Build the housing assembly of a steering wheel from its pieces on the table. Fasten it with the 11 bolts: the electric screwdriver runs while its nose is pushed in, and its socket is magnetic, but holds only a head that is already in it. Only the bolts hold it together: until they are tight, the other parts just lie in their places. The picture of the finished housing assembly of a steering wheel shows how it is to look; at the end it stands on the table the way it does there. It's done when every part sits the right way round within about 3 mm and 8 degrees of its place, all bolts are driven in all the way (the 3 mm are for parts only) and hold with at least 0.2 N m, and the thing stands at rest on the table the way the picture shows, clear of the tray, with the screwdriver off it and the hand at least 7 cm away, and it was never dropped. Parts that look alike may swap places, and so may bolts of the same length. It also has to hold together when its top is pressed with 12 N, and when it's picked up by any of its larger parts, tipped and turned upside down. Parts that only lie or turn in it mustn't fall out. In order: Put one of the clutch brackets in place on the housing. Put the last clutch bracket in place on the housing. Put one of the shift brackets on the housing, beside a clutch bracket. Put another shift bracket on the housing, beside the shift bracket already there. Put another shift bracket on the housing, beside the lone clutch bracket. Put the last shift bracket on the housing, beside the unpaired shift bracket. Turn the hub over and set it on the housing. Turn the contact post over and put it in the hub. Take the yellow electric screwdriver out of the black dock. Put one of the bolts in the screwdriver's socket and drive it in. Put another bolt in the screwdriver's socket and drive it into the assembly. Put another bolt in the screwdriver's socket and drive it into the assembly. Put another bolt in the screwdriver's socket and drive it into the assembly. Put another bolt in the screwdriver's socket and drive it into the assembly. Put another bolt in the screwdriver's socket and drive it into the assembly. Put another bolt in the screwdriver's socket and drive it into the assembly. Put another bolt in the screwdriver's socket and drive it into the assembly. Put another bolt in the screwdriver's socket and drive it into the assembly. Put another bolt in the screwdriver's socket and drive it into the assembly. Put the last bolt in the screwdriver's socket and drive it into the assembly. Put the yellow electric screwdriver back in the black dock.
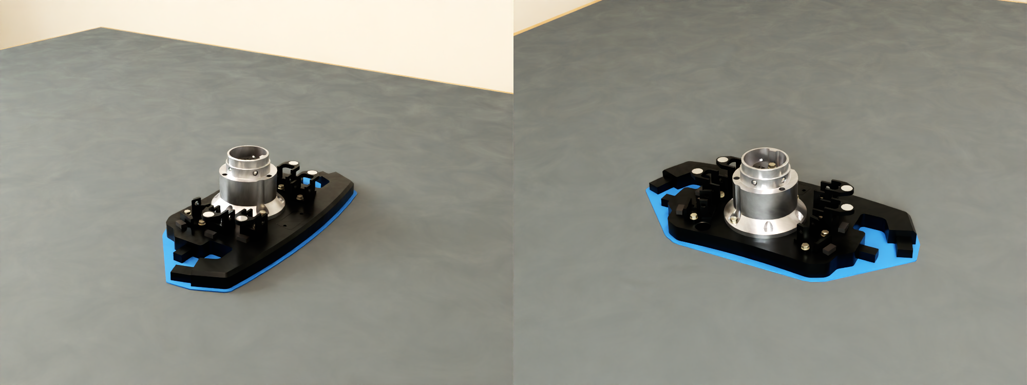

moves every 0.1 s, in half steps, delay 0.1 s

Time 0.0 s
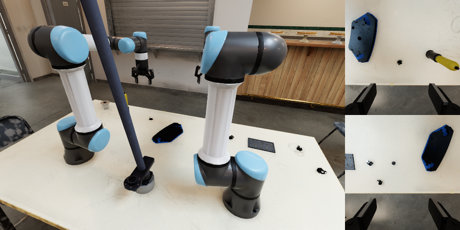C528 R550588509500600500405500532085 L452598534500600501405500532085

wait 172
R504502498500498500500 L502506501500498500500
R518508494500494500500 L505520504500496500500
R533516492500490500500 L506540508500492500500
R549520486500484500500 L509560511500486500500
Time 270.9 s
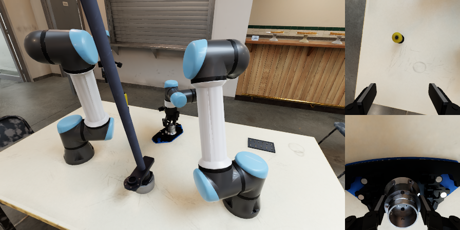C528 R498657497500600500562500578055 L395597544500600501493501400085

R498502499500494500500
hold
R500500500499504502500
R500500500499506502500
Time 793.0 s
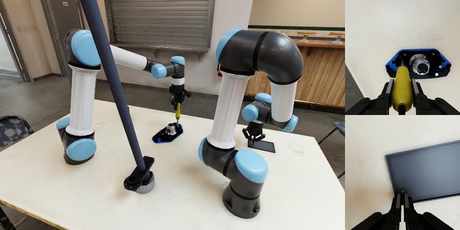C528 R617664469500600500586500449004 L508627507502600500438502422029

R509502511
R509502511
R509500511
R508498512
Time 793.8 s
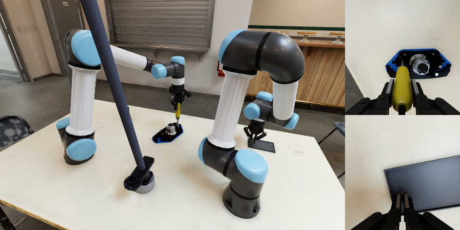C528 R621664473500600500586500449004 L508627507502600500438502422029

R508500512
R505500507
R502500504500500500505
hold
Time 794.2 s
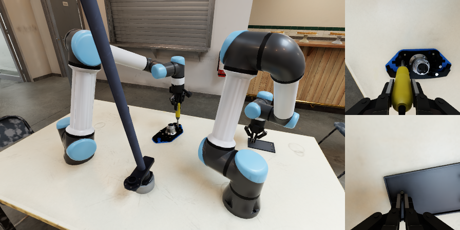C528 R622665475500600500586500449004 L508627507502600500438502422029

R500500500
R500502497
R498506496
R498506496
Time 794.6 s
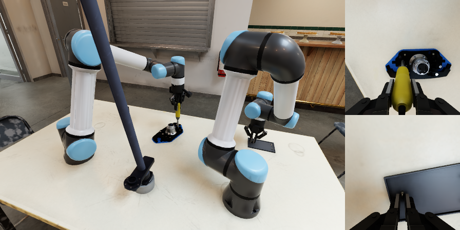C528 R622665475500600500586500449008 L508627507502600500438502422029

R498506499
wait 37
R499502502
hold
hold
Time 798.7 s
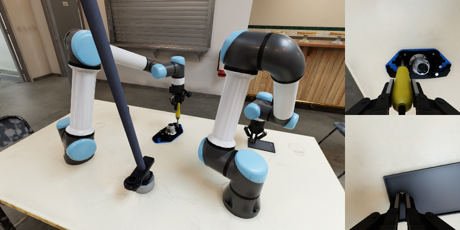C528 R621665475500600500586500449008 L508627507502600500438502422029

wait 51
R500500500500500500497
hold
hold
hold
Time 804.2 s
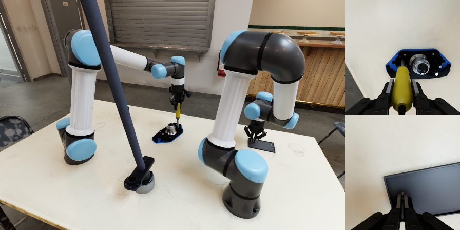C528 R621665475500600500586500449002 L508627507502600500438502422029

R500494500
R500480500
R497466500499496502500
R490460502496486507500
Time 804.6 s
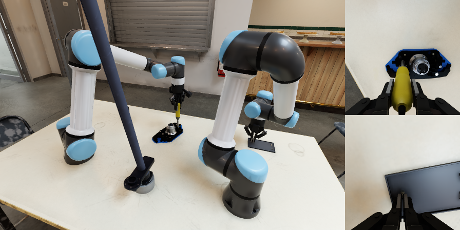C528 R621661475500600500587500450002 L508627507502600500438502422029

R480464504495476515500
R467470508497466521500
R457476510496458526500
R453480512498456527500
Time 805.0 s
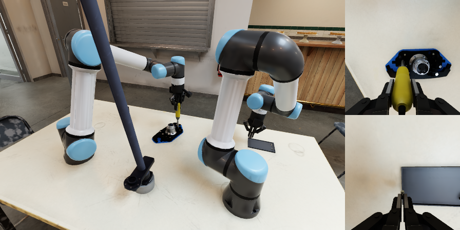C528 R615654477486599496595512472002 L508627507502600500438502422029

R450486512501456530500
R450492512502456531500
R450496512505456531500
R450498512507458532500
